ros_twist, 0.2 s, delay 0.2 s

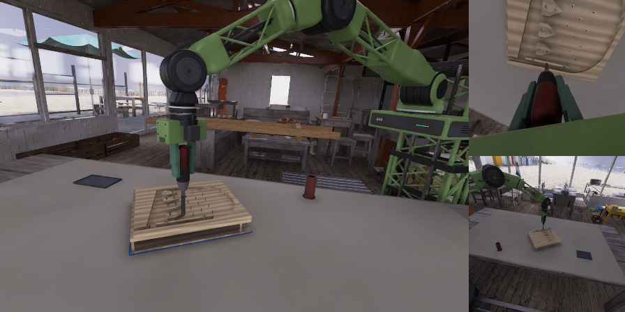R 1103 288 175, 0 1 -100, -83 -56 -1, 32. Base. Camera 1117 842 379, -24 -93 -26, -97 24 5

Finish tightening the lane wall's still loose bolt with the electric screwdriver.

twist: {linear: {x: -0.096, y: -0.013, z: -0.009}, angular: {x: 0.00, y: 0.00, z: 0.00}}
gripper: {position: 0.000}
cmd_vel: {linear: {x: 0.000, y: 0.000}, angular: {z: 0.00}}
